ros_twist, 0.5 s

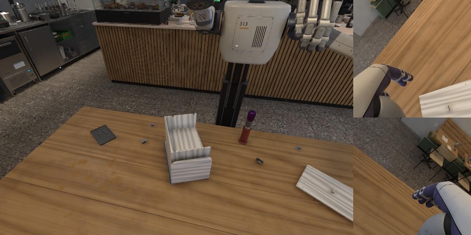R 611 48 604, 0 0 -100, 100 0 0, 96, tips 15 -12 123, 21 106 124, 4 106 125, -13 107 122, -28 104 102. L 543 399 305, -7 3 -100, -94 32 8, 96, tips 15 11 123, 24 -105 124, 6 -105 125, -10 -40 66, -21 -39 60. Base. Camera 1099 -153 712, -77 -17 -62, -22 98 0

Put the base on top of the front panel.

right_twist: {linear: {x: 0.000, y: 0.000, z: 0.000}, angular: {x: 0.00, y: 0.00, z: 0.00}}
right_gripper: {position: 0.096}
right_thumb: {thumb_x: 0.000, thumb_y: 0.000, thumb_z: 0.000}
right_index: {index_x: 0.000, index_y: 0.000, index_z: 0.000}
right_middle: {middle_x: 0.000, middle_y: 0.000, middle_z: 0.000}
right_ring: {ring_x: 0.000, ring_y: 0.000, ring_z: 0.000}
right_little: {little_x: 0.000, little_y: 0.000, little_z: 0.000}
left_twist: {linear: {x: 0.078, y: -0.027, z: -0.222}, angular: {x: 0.02, y: 0.05, z: -0.28}}
left_gripper: {position: 0.096}
left_thumb: {thumb_x: 0.000, thumb_y: 0.000, thumb_z: 0.000}
left_index: {index_x: 0.000, index_y: 0.000, index_z: 0.000}
left_middle: {middle_x: 0.000, middle_y: 0.000, middle_z: 0.000}
left_ring: {ring_x: 0.000, ring_y: 0.000, ring_z: 0.000}
left_little: {little_x: 0.000, little_y: 0.000, little_z: 0.000}
cmd_vel: {linear: {x: 0.000, y: 0.000}, angular: {z: 0.000}}
